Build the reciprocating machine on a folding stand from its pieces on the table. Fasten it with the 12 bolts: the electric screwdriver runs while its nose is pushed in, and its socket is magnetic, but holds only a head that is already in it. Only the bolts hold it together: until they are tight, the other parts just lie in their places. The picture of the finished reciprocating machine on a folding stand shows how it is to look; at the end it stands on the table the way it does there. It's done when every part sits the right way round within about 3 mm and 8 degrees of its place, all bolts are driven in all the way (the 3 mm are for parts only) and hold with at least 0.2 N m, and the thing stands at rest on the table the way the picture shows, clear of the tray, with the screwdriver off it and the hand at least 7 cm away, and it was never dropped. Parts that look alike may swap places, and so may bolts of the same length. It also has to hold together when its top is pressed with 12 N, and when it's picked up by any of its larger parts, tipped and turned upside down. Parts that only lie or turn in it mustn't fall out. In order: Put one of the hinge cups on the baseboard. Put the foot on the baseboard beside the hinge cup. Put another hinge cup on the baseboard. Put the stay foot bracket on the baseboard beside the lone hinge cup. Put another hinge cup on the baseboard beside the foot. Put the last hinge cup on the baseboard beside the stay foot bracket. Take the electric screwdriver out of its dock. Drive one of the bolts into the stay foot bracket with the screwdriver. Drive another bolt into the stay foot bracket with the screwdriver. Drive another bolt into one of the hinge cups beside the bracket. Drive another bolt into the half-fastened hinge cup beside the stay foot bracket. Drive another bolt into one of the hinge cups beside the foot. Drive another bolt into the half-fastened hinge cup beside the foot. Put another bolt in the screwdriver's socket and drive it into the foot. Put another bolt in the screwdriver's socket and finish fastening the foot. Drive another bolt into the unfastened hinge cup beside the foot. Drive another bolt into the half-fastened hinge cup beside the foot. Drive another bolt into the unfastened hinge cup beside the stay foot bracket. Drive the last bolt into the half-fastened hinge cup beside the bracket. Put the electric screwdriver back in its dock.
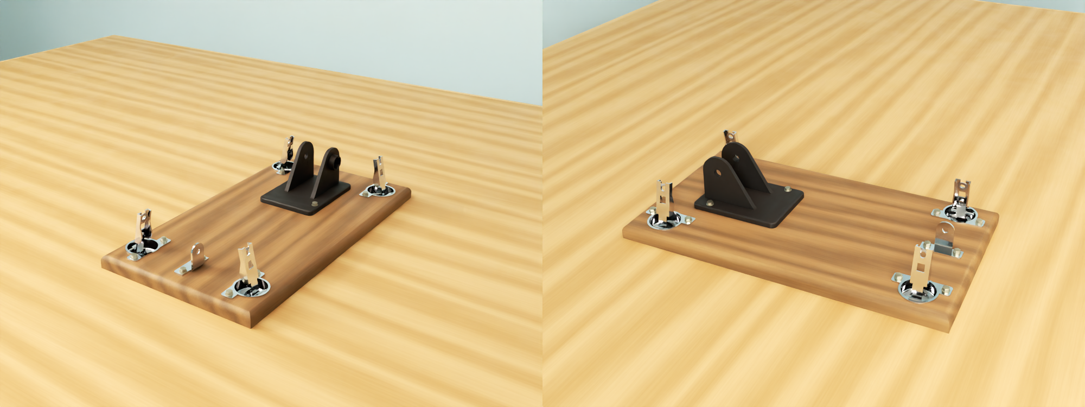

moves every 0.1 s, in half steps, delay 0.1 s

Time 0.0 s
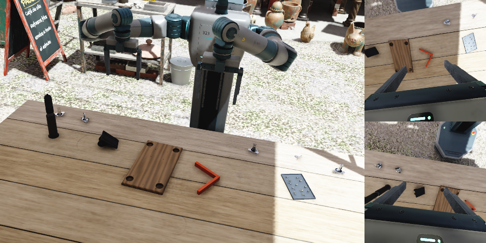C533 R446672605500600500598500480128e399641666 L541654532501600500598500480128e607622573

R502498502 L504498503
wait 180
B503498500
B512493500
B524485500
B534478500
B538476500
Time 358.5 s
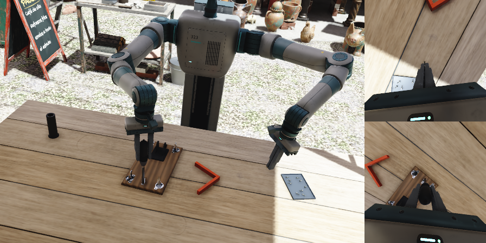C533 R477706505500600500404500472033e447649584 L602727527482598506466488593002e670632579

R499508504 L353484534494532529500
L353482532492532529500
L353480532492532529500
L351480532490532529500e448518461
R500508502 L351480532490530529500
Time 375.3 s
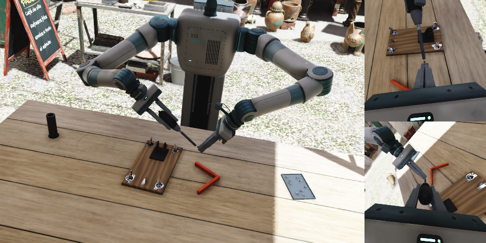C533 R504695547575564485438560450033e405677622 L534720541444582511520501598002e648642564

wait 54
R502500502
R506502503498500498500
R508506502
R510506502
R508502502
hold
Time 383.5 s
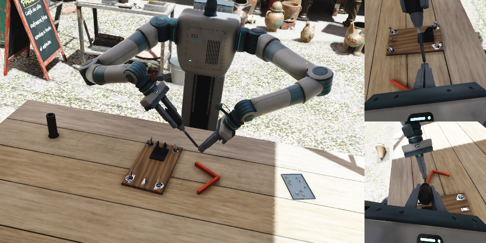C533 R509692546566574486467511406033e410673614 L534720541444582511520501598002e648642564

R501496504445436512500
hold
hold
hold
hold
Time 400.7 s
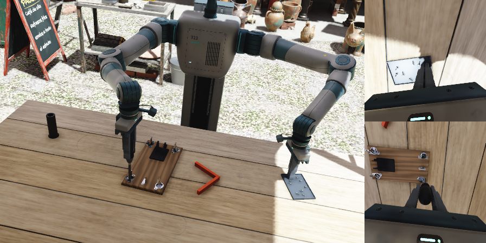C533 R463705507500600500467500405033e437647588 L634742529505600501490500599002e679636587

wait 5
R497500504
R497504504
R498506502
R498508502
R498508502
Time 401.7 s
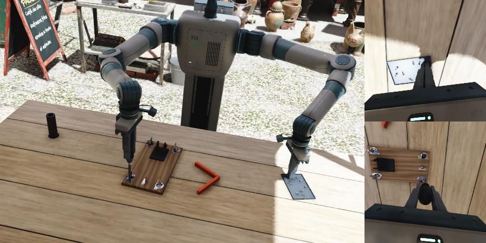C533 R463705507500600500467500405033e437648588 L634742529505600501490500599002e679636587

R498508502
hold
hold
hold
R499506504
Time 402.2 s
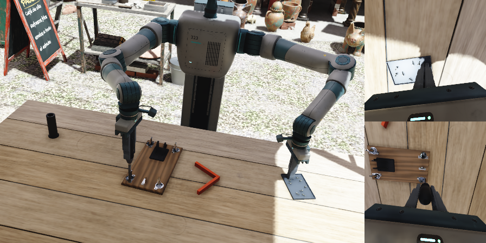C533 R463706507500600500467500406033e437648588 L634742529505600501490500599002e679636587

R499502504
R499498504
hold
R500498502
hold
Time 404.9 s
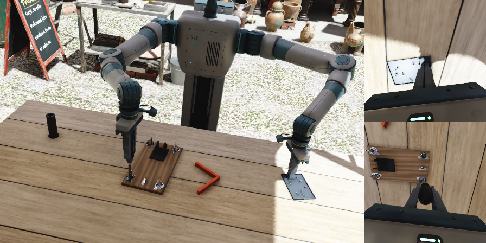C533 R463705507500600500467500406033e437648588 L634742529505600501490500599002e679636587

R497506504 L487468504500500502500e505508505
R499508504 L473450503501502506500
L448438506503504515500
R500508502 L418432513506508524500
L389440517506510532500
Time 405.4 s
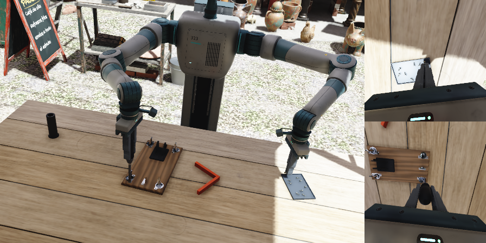C533 R464706508499600500467499406033e437648589 L627734530499600502492498600002e680636589

L368456519505512538500
L353472520506514540500e477508473
L346482519506514542500
L341484520504512542500
R500508502 L341486520504512544500e466524467
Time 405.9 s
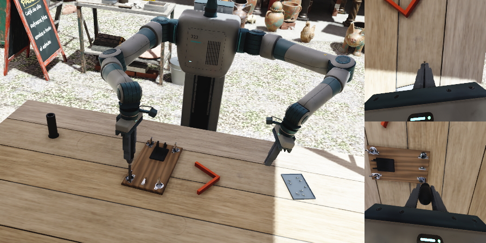C533 R463706507500600500467500406033e437647588 L600728533474596507502493600002e676637584

R500508502e507514497 L343484520502512543500
L344482518501512545500e462530466
L344482518501510545500
L341480520501510545500
R499508504 L343482520500510543500
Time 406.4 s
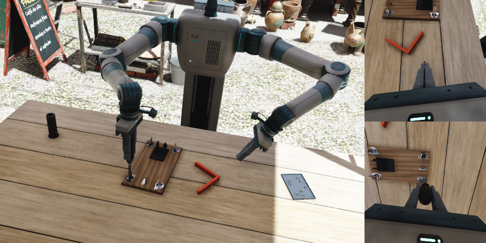C533 R464706507499600500467500406033e438647588 L569725537448585512512493599002e669643578

R499508504 L341482522500510543500e448554463
L345482521498508542500
L351484520498508542500
R500508502 L375486516499506536500
L404488514499504528500
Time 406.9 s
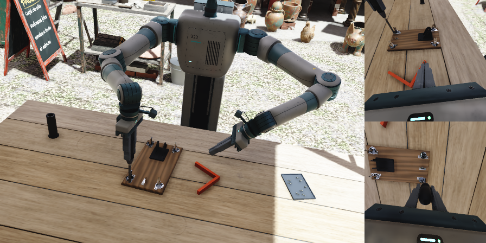C533 R464706507499600500467500406033e437648588 L540722540428568515519498598002e660654572

L437492510498502520500e472532486
R499508504
R497508504
hold
R498508502
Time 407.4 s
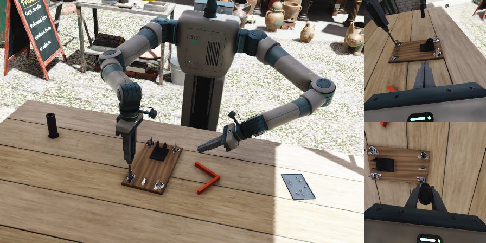C533 R463707507500600500467500405033e437649589 L532721541423562516520501598002e657657570

L498498502
hold
hold
hold
hold
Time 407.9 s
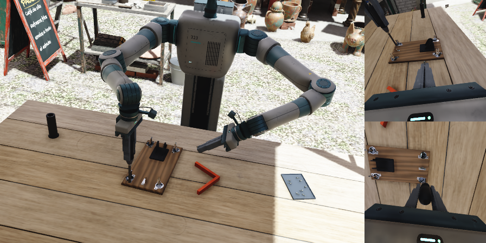C533 R463707507500600500467500405033e437649588 L532721541423562516520501598002e657657570

hold
hold
hold
hold
hold
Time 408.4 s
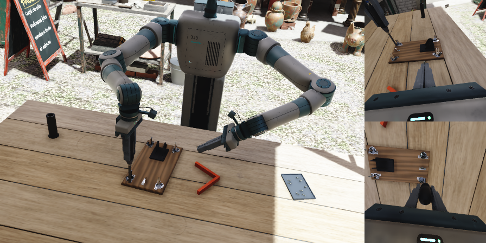C533 R463707507500600500467500405033e437649588 L532721541423562516520501598002e657657570

hold
hold
hold
hold
hold
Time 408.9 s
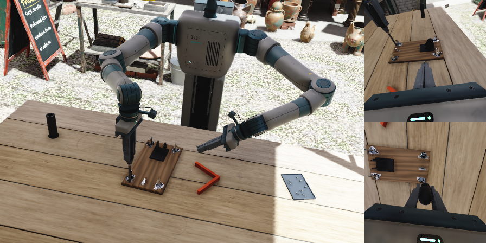C533 R463707507500600500467500405033e437649588 L532721541423562516520501598002e657657570

R499502504
R499496504
R499494504
hold
hold
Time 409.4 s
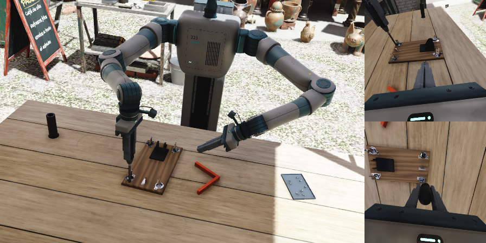C533 R463706507500600500467500405033e437648589 L532721541423562516520500598002e657657570

hold
hold
hold
hold
hold
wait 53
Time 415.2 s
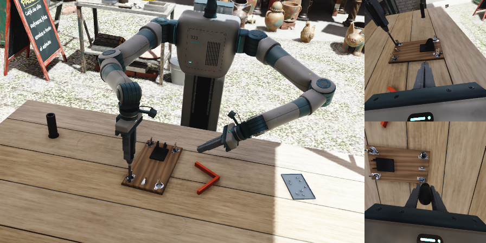C533 R463706508500600500467500406033e437648589 L532721541423562516520501598002e657657570

hold
hold
hold
hold
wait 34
R495498503501500496500
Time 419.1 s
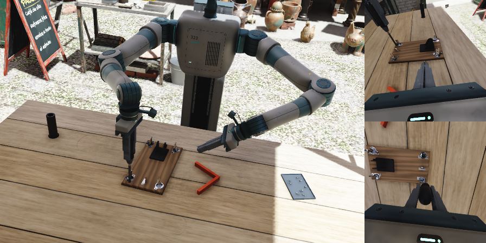C533 R463706508500600500467500406033e437648589 L532721541423562516520501598002e657657570

R489500504500500492500
R476500508497500483500
R466500510494500476500
R457502510494500470500
R453504509494500468500
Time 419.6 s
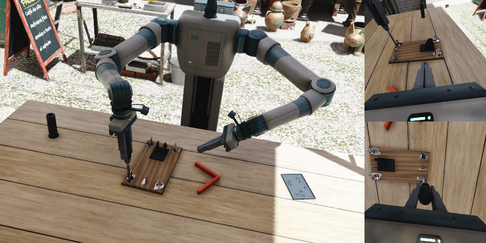C533 R459706508512599497468502405033e430651592 L532721541423562516520501598002e657657570

R453506509494500466500
R455508510494502468500
R455510510492502468500
R457510510492500468500
R462502509493500472500
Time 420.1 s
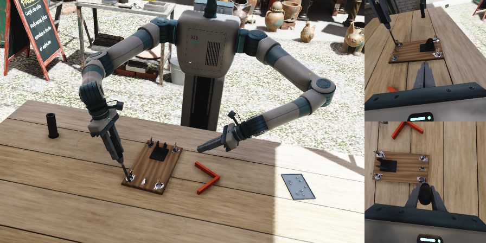C533 R451708510537593493468506405033e421657599 L532721541423562516520501598002e657657570

R468490508496500481500
R474462509496500489500
R480434510
R493410517499500496500
R516398523
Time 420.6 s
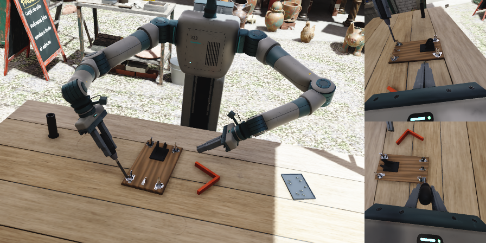C533 R446702511546588491469506405033e417655602 L532721541423562516520500598002e657657570

R542392535501500496500
R565390541499500496500
R582398549499500494500
R595412555
R606438561499500494500
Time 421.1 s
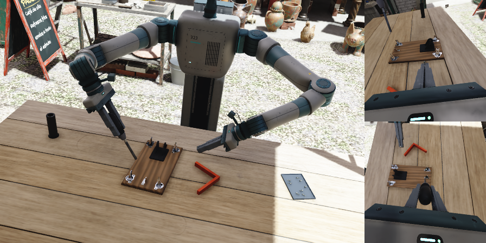C533 R457682518547588490469506405033e412650605 L532721541423562516520500598002e657657570

R617468570
R624492573499500494500
R627504578499500494500
R629510578499500494500
R627512578499500494500
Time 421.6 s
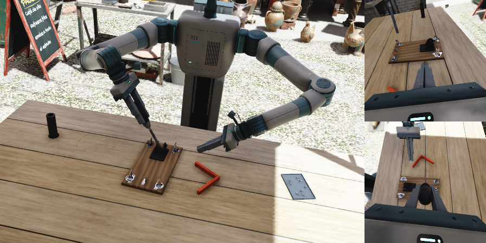C533 R481679532549586489468506405033e410654608 L532721541423562516520500598002e657657570

R628514574500498492500
R629516570
R621520560
R607526547501500496500
R579528532501500496500
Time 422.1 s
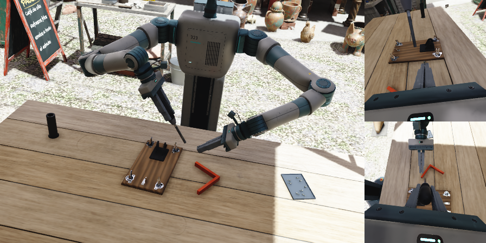C533 R505683544552585489469506405033e413659606 L532721541423562516520500598002e657657570

R552528516
R527520507
hold
R504502503
hold
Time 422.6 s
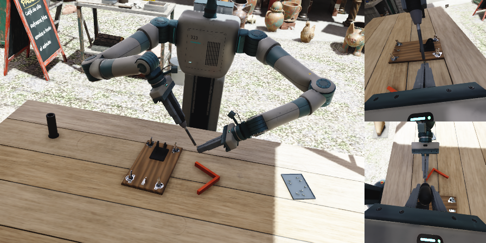C533 R511688545553584489469507405033e416662604 L532721541423562516520500598002e657657570

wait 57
R500498502498500498500
R502502502
R504506503
R506508503
R506506503
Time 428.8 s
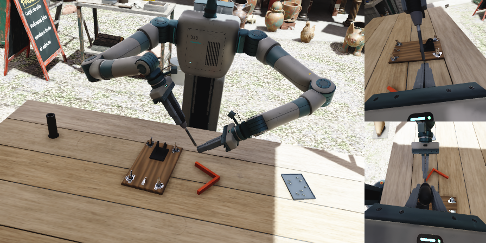C533 R512688545554584488469507405033e416663605 L532721541423562516520500598002e657657570

R506502503
R506498503
R506496503
R506494503
R506494503
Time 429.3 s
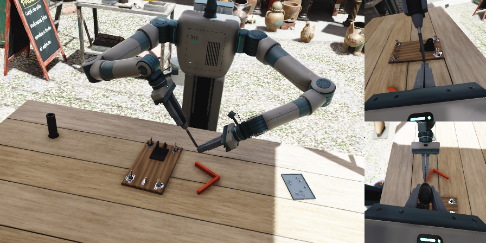C533 R513689545554584488469507405033e416664604 L532721541423562516520501598002e657657570

R512490500503500507500
R525482499506500522500
R527480497505500525500
hold
hold
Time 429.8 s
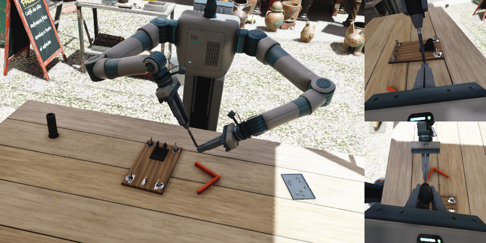C533 R516687545544589490468505405033e423657598 L532721541423562516520500598002e657657570

hold
hold
hold
hold
hold
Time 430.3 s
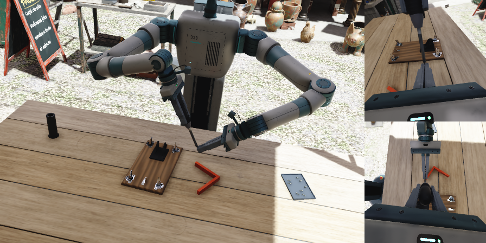C533 R517687545542590490468505405033e424656597 L532721541423561516520501598002e657657570

hold
hold
hold
R499494504
R500492502
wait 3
R499494504500500498500
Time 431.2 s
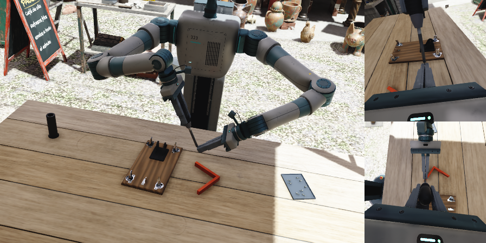C533 R517687545542590491468505406033e424656597 L532721541422561516520501598002e657657570

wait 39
L500502502500500498514
L500502502500500498509
hold
hold
hold
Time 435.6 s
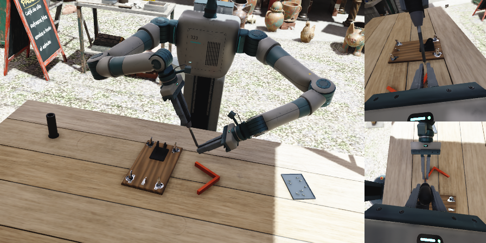C533 R517687545542590491468506405033e424656597 L532721541423562516520500598011e656657570

hold
L500496502
L504496501
R498494502 L513494498498502500500
R494490501500500502500 L525492497494504499500
R480484496501502504500 L538492493488508500500
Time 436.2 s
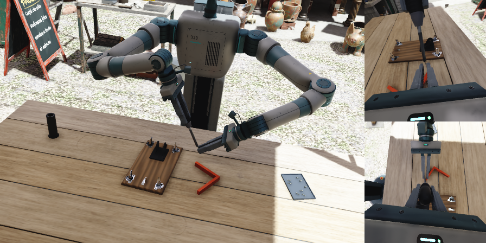C533 R516686545542590491468506405033e424656597 L534721541423562516521501598011e657657571

R462482488505506507500 L549492489480514498500
R439482476508512512500 L556496486470520496500
R422486462509518516500 L558500485464524495500
R407490453510522520500 L558504483461528492503
R402494448512524523500 L558506483459530492500
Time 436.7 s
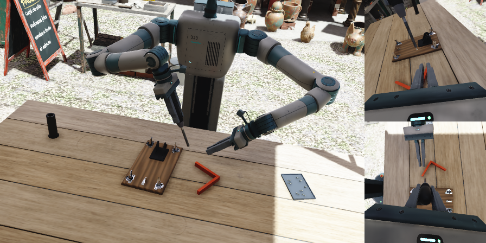C533 R505684539534594493460508409033e423651597 L544721538426566513533518592014e663656575

R399496446511524525500 L558506483459532492496
R397498445511526525500 L558506483459532492500
R397500445509526526500 L558506483461532492500
R397504445509526526500 L558506483461532490500e518490512
R399508446509526526500 L558504483461534490500
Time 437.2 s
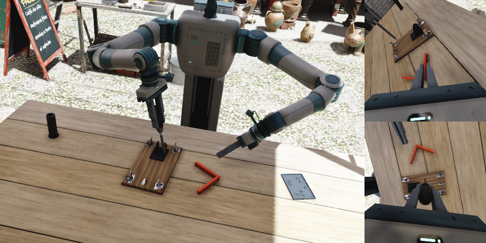C533 R486685528517598496444507418033e425643595 L556722534433573509553539575009e668655578

R399512446507526526500 L558504485463534491500
R408522451506524524500 L560506485463536489500
R422536460504520521500 L560506485463536489500
R442550472503514515500 L558506485463536489500
R465562483500508510500 L558506483465536489500
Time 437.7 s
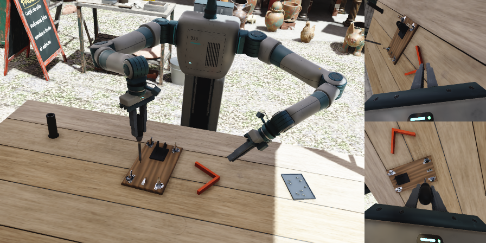C533 R469690519502600500431502427033e429641593 L568724530439579505571551548009e672654581

R482562490 L558504483465536489500e512490511
R491552496 L558502483468538488500
R494534499 L558502483468538488500
R498518502 L558504483468538486500
L558504483468540486500
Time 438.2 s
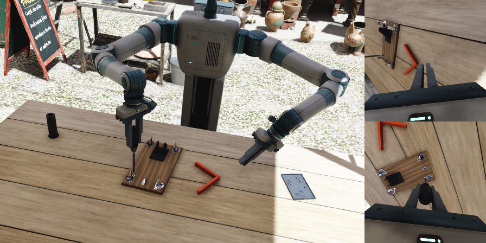C533 R466700517500600500430500428033e429646593 L579725526447585502584552516009e676652584

L558504483468540486500
L561504481470540486500
L561506481472540486500
L560506483472540484500
L558506483472542484500
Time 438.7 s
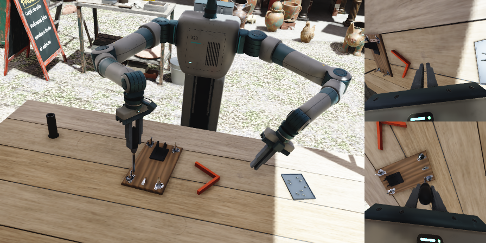C533 R466701517500600500430500428033e429646593 L591726522454589498588545483009e678651587

L560504485472542484500
L560504485474542485500e507492505
L560504485475542483500
L558504483475542483500
L558502483477544481500
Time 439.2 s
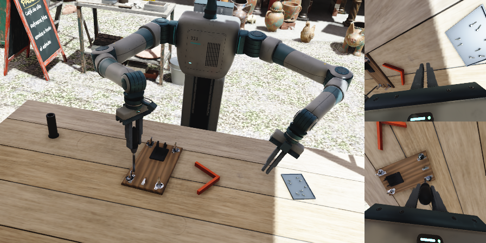C533 R466701517500600500430500428033e429646593 L603728519463593494582530451009e681650589

L560504483477544481500
L560504485479544482500
L560502485479544482500
L558502485481544482500
L558504485481544480500
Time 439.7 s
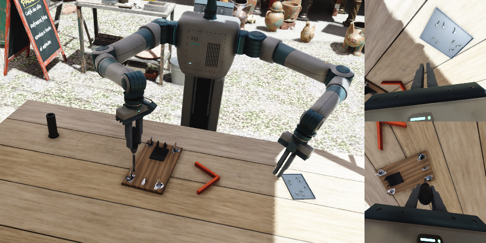C533 R467700517500600500430500428033e429646593 L615729515471595490566512426009e683650591

L558504485481544480500
L558506485481544480500e502492502
L558506483484544479500
L560506485484544479500
L558508485486544479500
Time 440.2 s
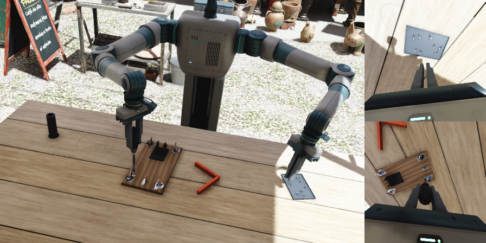C533 R467700517500600500430500428033e429646593 L626730512481597486541495409009e684648592

L558510485488544479500
L549516487489538482500
L538524491491530486500
L523528496494520491500
L513528498
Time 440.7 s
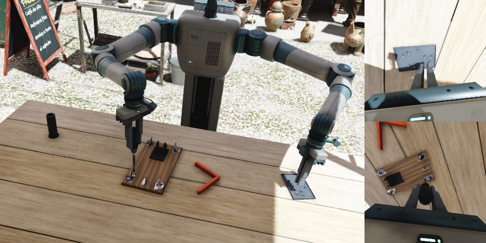C533 R466701517500600500430500428033e428646593 L635734509488598483516485402009e684649594

L504522499
hold
hold
hold
hold
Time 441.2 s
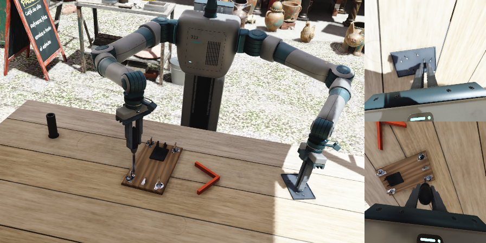C533 R466701517500600500430500428033e428646593 L636737508488598483514485402009e684650593

hold
hold
hold
hold
hold
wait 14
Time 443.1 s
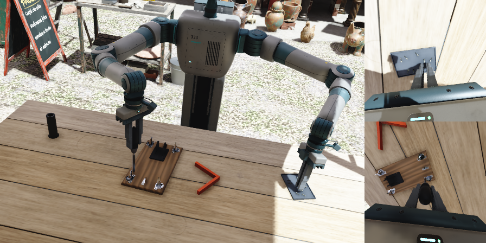C533 R466701517500600500430500428033e428646593 L636737508488598483514485402009e684650593

hold
hold
hold
hold
hold
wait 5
